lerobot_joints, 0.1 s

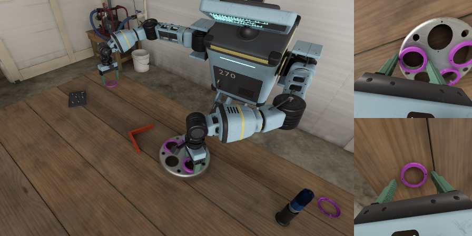R joints 115 92 -103 67 -82 73 -108, 336 -742 27, 0 0 -100, 99 -15 0, 90. L joints 117 7 -97 62 -90 83 18, 606 37 58, 0 1 -100, -59 -81 -1, 74. Torso joints 359. Base. Camera 1039 225 713, -63 -39 -67, -56 83 4
{"right_j1.pos": 114.5, "right_j2.pos": 92.4, "right_j3.pos": -102.8, "right_j4.pos": 67.4, "right_j5.pos": -82.1, "right_j6.pos": 72.8, "right_j7.pos": -107.5, "right_grip.pos": 82, "left_j1.pos": 117.3, "left_j2.pos": 7.4, "left_j3.pos": -96.9, "left_j4.pos": 61.8, "left_j5.pos": -89.5, "left_j6.pos": 82.6, "left_j7.pos": 18.2, "left_grip.pos": 67, "t1.pos": 359.1, "forward.pos": 0.0, "left.pos": 0.0, "turn_left.pos": 0.0}

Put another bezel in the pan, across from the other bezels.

{"right_j1.pos": 113.8, "right_j2.pos": 91.7, "right_j3.pos": -103.4, "right_j4.pos": 66.6, "right_j5.pos": -81.3, "right_j6.pos": 71.6, "right_j7.pos": -107.7, "right_grip.pos": 82, "left_j1.pos": 116.8, "left_j2.pos": 7.0, "left_j3.pos": -97.3, "left_j4.pos": 61.4, "left_j5.pos": -90.1, "left_j6.pos": 82.1, "left_j7.pos": 18.2, "left_grip.pos": 59, "t1.pos": 359.1, "forward.pos": 0.0, "left.pos": -0.1, "turn_left.pos": 0.0}
